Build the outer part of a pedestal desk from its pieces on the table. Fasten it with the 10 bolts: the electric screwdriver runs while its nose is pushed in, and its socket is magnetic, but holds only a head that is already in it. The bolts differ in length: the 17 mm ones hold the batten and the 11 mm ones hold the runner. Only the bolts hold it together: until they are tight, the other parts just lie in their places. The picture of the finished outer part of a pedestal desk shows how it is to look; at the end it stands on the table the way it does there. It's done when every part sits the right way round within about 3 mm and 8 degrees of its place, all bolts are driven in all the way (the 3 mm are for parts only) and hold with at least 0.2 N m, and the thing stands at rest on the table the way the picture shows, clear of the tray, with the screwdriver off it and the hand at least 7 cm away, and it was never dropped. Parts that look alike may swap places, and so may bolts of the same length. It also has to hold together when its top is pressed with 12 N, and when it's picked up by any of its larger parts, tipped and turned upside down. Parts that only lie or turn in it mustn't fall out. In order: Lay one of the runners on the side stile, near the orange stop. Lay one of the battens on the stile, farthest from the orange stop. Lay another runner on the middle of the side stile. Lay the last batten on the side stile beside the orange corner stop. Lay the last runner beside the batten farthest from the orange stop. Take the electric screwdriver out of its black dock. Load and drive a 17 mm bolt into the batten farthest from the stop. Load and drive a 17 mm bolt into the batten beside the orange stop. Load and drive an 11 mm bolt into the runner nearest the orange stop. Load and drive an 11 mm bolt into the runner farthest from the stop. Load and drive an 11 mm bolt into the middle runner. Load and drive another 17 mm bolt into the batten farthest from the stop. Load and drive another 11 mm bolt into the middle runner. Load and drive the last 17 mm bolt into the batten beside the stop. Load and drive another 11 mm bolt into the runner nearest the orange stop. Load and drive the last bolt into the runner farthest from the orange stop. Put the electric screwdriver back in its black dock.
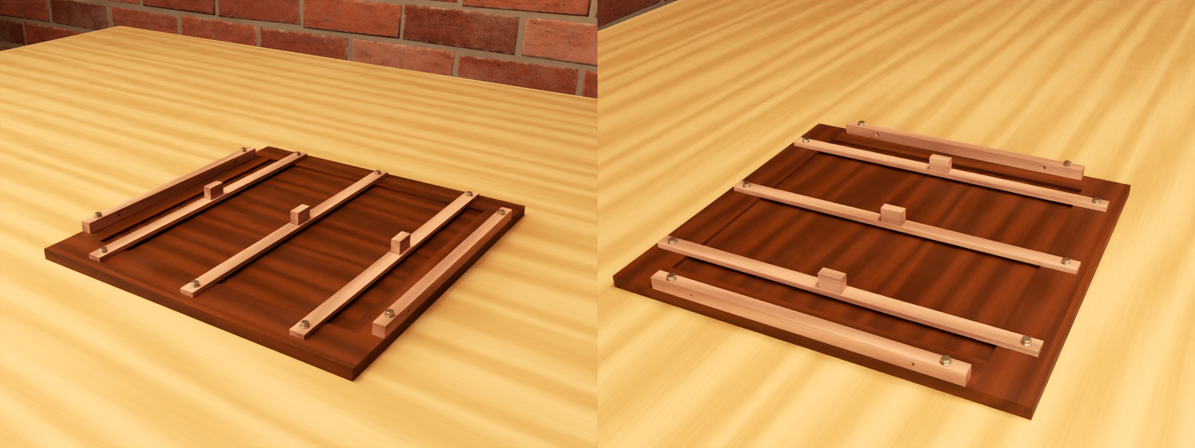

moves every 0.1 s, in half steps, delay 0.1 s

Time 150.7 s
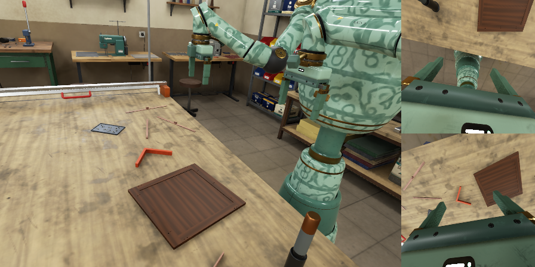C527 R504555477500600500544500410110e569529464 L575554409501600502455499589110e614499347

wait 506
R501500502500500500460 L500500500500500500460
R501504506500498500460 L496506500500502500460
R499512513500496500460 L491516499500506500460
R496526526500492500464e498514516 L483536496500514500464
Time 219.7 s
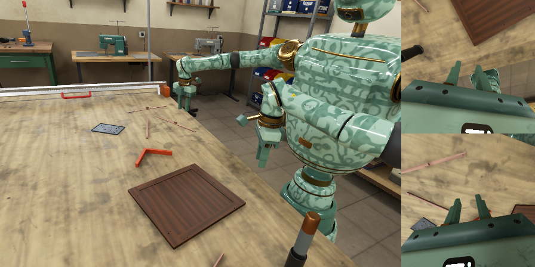C527 R489608532499600500581500441034e552547567 L555596403501600502505498600033e603546348

Re494524507 Le482514488
Re494524507 Le483512490
Re494524507 Le483510490
Re493524505 Le483510490
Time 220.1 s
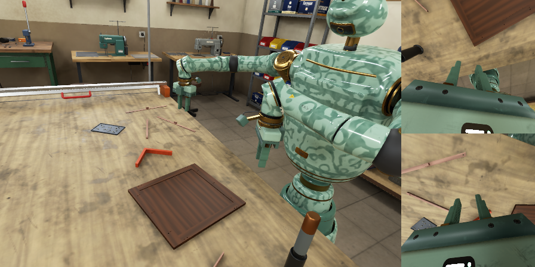C527 R489608532499600499581500441034e552552569 L555596403501600502506498600033e600549345

Re495524504 Le483510492
Re494522502 Le483508492
Re494522502
Re496522502
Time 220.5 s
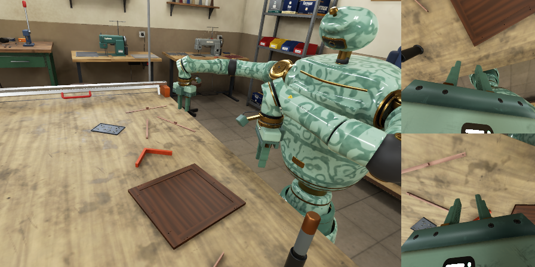C527 R489608532499600500581500441034e551557570 L555596403501600502506498600033e597551343

Re496522500 Le488508497
Re496522500
hold
Re496520500 Le490506496
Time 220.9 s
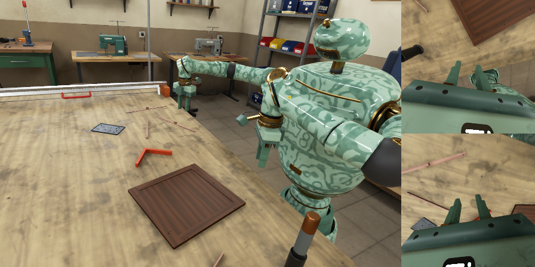C527 R489608532499600499581500441034e550562570 L555596403501600502506498600033e594552342

R503502501 L503502501
Re494522501 Le487508495
R500498500
Re493520499 L502502499e490506496
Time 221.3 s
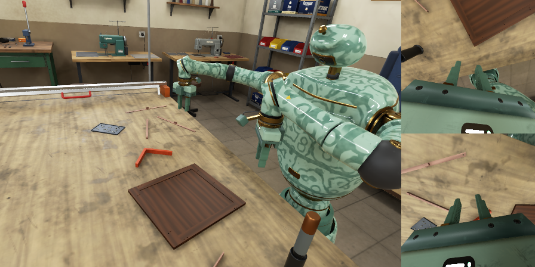C527 R489608532500600499581500441034e550565570 L556596403501600502506498600033e593554342

hold
Le490506498
hold
R502502499
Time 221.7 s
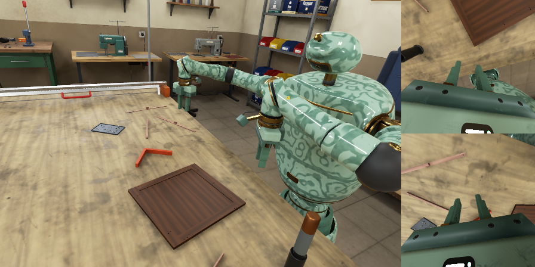C527 R489608532500600499581500441034e549568570 L556597403501600502506498600033e592554341

hold
L503502501
hold
hold
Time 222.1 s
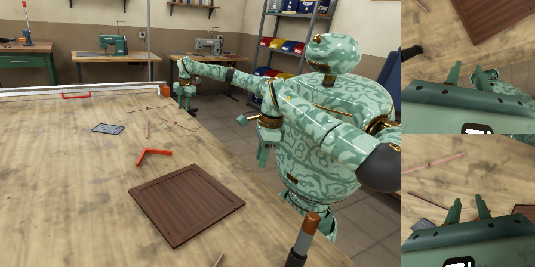C527 R489608532500600499581500441034e549569570 L555596403501600502506498600033e591555341

R500500500
hold
hold
hold
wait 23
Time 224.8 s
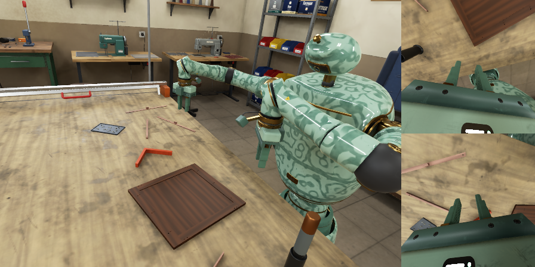C527 R489608532500600499581500441034e549569570 L555596403501600502506498600033e591555341

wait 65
R502500504502500499500 L503498497
R498504512 L507498486
R495510524503500497500 L513500470
R489518541507500495500 L520502450
R485526556508500494500 L526504434
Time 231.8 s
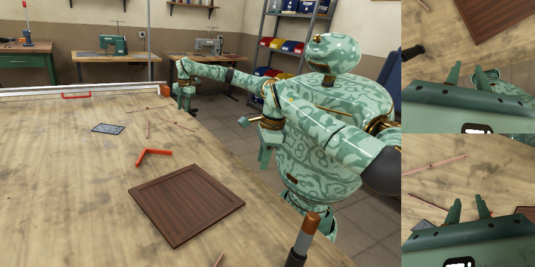C527 R488610535501600501581500441034e549569570 L557596400501600502506498600033e594555338

R483532568510500493500 L533506425e564518451
R483536577512500493500 L536508422
R483542583512500493500 L533506425497500499500
R486542584512500493500 L529504435
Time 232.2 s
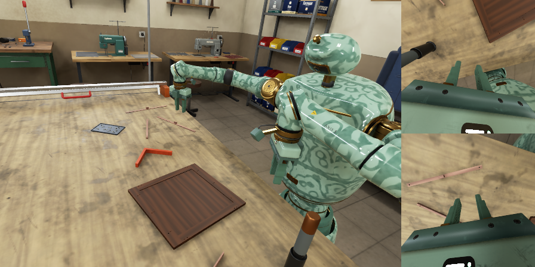C527 R484617549506599508581499441034e548571570 L563598384501600502506498600033e608559328

R486540580514500492500 L524504449
R487540571512500493500 L518502460
R487538562510500493500 L511500474
R491534550509498496500 L507500486
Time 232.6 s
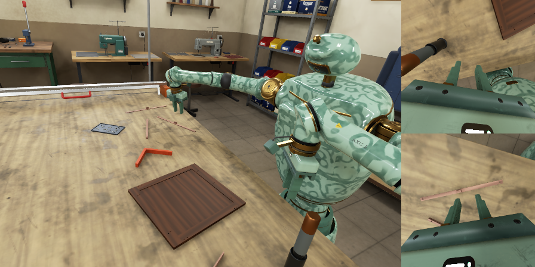C527 R481626566513598516581499441034e546576568 L569599372501600502506498600033e619560323

R494534533508500499500
R497530519
R499520507502500499500
R499510503
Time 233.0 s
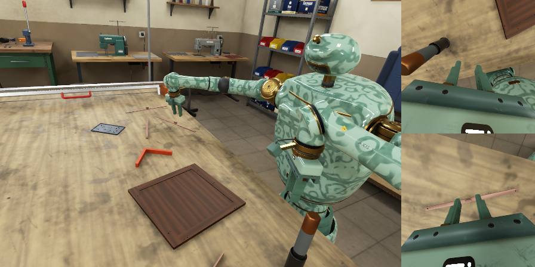C527 R479633574515597520581500441034e544581565 L569599371501600501506499600033e621561322

R500504500
hold
hold
hold
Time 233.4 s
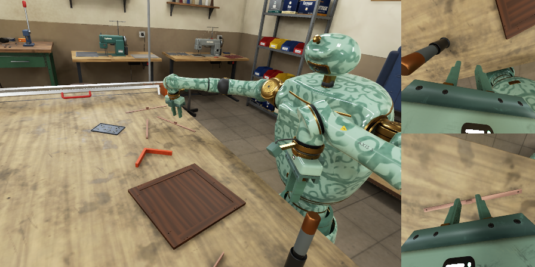C527 R479635574516597521581500441034e543582565 L569599371501600501506499600033e621561322

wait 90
R504498498499508503500
R507496497497520503492
R512492493495536504500
R514488487494552507500
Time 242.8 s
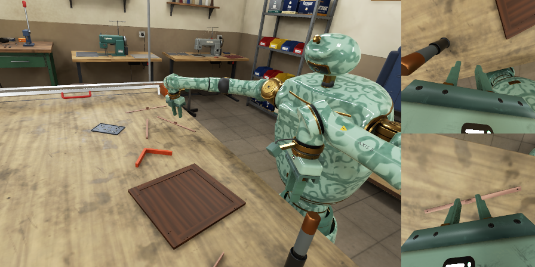C527 R480635574516597519576500435032e544581566 L569599371501600501506499600033e621561322

R515488485494560507500
R515490485494562507500
R514492483495562509500
R515490485496562510500
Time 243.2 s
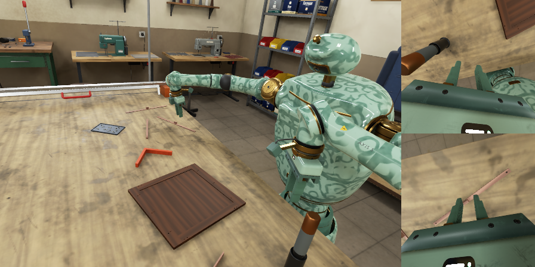C527 R483633571516598508543500410026e547576568 L569599371501600501506499600033e621561322

R515490485496562510500
R516490487498560510500
R514492487500560511500
R514494487500562511500
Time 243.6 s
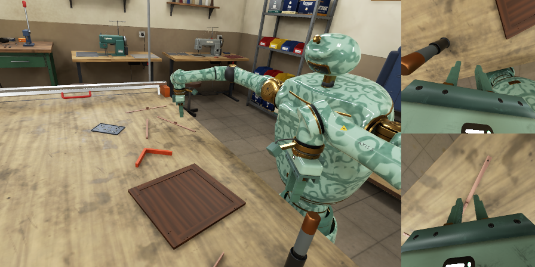C527 R487631568510599500497500400026e552564572 L569599371501600501506499600033e621561322

R515496489502562510500
R518500490504556509500
R517506493503544507500
R513512495500530504500
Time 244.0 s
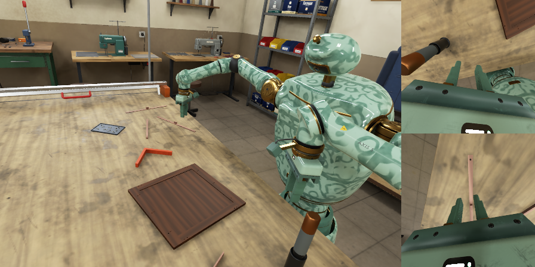C527 R490631565502600500453501412026e556552573 L569599371501600501506499600033e621561322

R505514496499514503500
R501512497
hold
hold
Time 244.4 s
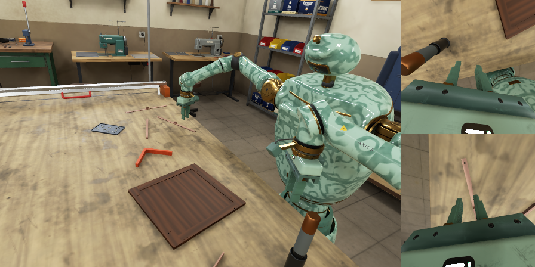C527 R492633564500600500441500419026e557550573 L569599371501600501506499600033e621561322

hold
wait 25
R500500500
R499508498
R497516497500502500500
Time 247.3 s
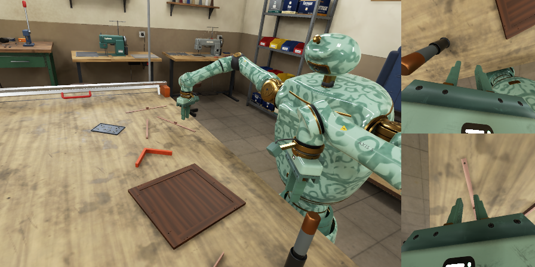C527 R492634564500600499441500419026e557550573 L569599371501600501506499600033e621561322

R491526495
R489536494502504499500
R494536496
R501530502
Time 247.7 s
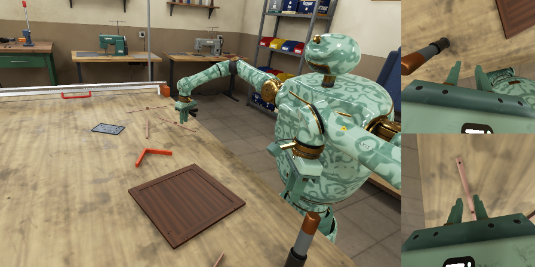C527 R490641562501600500439500420026e555555573 L569599371501600501506499600033e621561322

R503520503
R502512499
hold
hold
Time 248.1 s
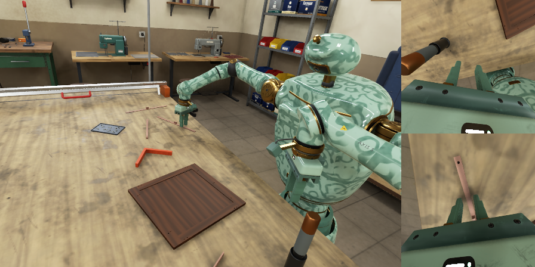C527 R490645563501600500439500421026e554558573 L569599371501600501506499600033e621561322

hold
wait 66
R500500500500500500474 L500498500
L494494502503494501500
L487490505506484504500e496504502
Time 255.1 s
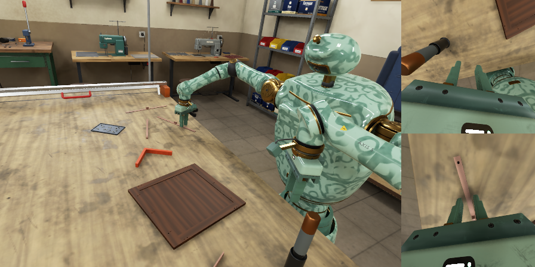C527 R490645563501600500439500421012e554559573 L569599371501600501506499600033e621561322

L473480509513468505500
R502496499 L461470515519456505500
R502488499 L454464520524448505500
R499474498498498501500 L450460521526442504500
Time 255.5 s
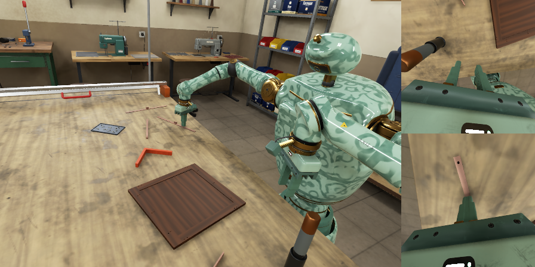C527 R490645563501600500439500421000e554558573 L563595373497599510484490598033e619560323

R500452489496492500500 L448458520529440501500
R501436478490482498500 L446458521530442498500
R503434462483464496500 L446460521531442496500e480496509
R504442442476448495500 L448460520533442495500
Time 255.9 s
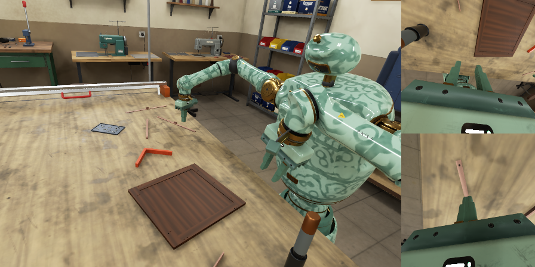C527 R490635560501600497445498417000e555554573 L552586377489596527444471577033e616556325

R505452426470440495500 L448458520535444491500
R508462416466438497500 L448456522537446489500
R511470413466440501500 L449456524535446485500
R513476412465442504500 L448458522536448483500
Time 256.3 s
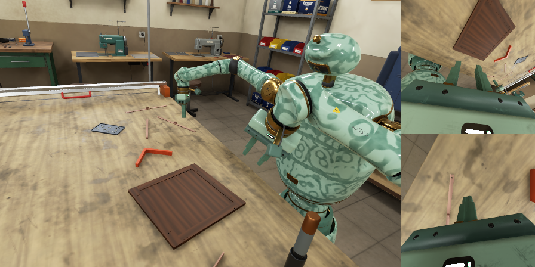C527 R491624545509597478484480403000e555556573 L540577381480587545416462538033e611555327

R514476409463442509500 L447460525538450482500
R512474410462444512500 L447464525540452481500
R509472409461446515500 L451468523537456480500
R505474409460448517500 L456476523533462480500
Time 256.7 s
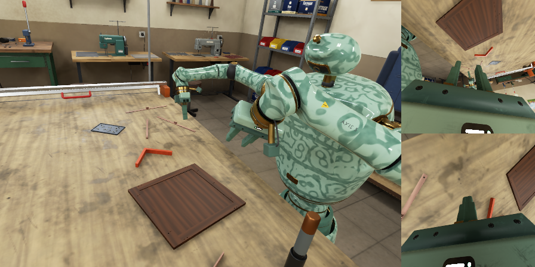C527 R493619526517589458527455415000e552564572 L529569386473576559405471493033e606552330

R505474409458450520500 L462486523526472485500
R506472411459452522500 L470496521518484490500
R506470413458454524500 L482504519507492497500
R507470414455456528500 L491506515
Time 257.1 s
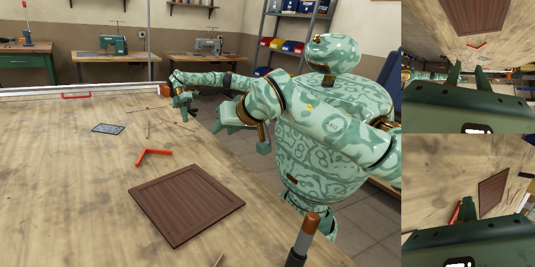C527 R494613506524577441562441449000e546576568 L520565391469568566406487469033e601552333

R505470415454458530500 L499504507
R505472415454462530500
R505472415453466533500
R507466414452468536500
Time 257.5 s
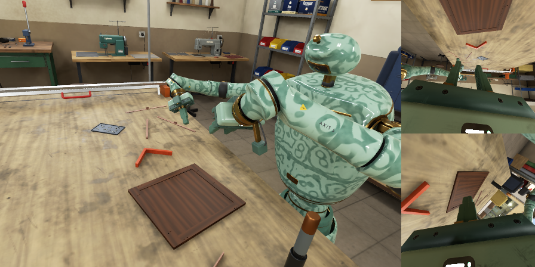C527 R495607487531560426585447492000e541588561 L519567392468567566406487467033e601553334

R507466414453470537500
R507466414452472540500
R507468414452476540500
R508468416450480541500
